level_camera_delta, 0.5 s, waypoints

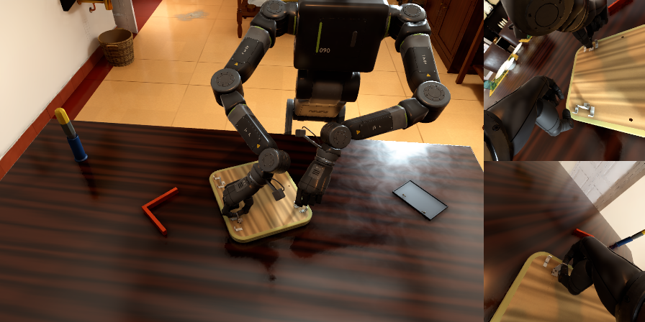R -26 891 707, -8 100 -1, -96 -8 -26, 0, tips 17 39 106, 19 50 107, 7 45 63, -10 43 56, -22 42 51. L 189 863 743, 0 100 0, 59 0 81, 13, tips 18 -27 106, 17 -67 108, 6 -43 74, -10 -41 66, -21 -39 59. Base. Camera 943, -1 68 73, 100 1 0

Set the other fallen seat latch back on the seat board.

R499502499499500506500t503514491i503488492m500500500r500500500l500499500 L500500500500500500501t500500500i500500500m500500499r500500500l501500500 B500500500
